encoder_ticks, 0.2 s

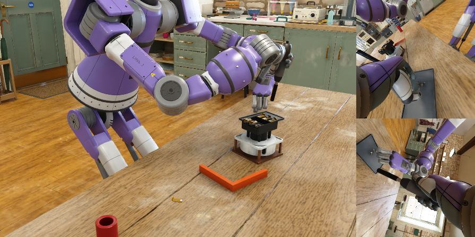R joints 81 3 -46 85 83 -54 -110, 538 220 994, 59 70 -39, -74 67 8, 0, tips 64 97 79, 21 34 79, 6 30 68, -11 29 66. L joints 46 68 -29 105 102 -68 -69, 402 276 793, 1 -2 -100, -9 100 -2, 7, tips 18 -31 107, 18 -63 108, 6 -44 74, -10 -40 66. Torso joints 380. Base. Camera 883 -948 1254, -53 77 -36, 82 57 0
2974,2078,1523,3017,2996,1429,800,0,64,97,79,21,34,79,6,30,68,-11,29,66,2572,2826,1716,3239,3208,1279,1259,7,18,-31,107,18,-63,108,6,-44,74,-10,-40,66,380,0,0,2048

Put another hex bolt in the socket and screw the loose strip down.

2976,2079,1522,3017,2996,1428,805,0,64,96,80,21,34,76,6,32,65,-11,31,62,2557,2816,1710,3228,3208,1282,1227,9,18,-30,107,18,-64,108,6,-44,74,-10,-41,66,380,0,0,2048
